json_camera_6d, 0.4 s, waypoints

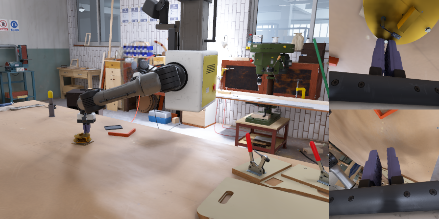R -182 -139 1934, -18 90 -39, 61 41 67, 14. L -456 122 1690, -2 97 22, -100 -2 3, 5. Base. Camera 557, 1 -98 -22
{"right": {"position": [-0.182, -0.139, 1.934], "rotation": [-0.767, 0.114, 0.631, 0.615, 0.410, 0.674], "gripper": 0.014}, "left": {"position": [-0.456, 0.122, 1.690], "rotation": [-0.033, 0.223, -0.974, -0.999, -0.022, 0.029], "gripper": 0.005}, "base": [0.000, 0.000, 0.000]}

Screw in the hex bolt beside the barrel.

{"right": {"position": [-0.182, -0.140, 1.934], "rotation": [-0.767, 0.114, 0.631, 0.615, 0.410, 0.674], "gripper": 0.014}, "left": {"position": [-0.445, 0.124, 1.684], "rotation": [-0.783, 0.130, -0.609, -0.622, -0.184, 0.761], "gripper": 0.006}, "base": [0.000, 0.000, 0.000]}
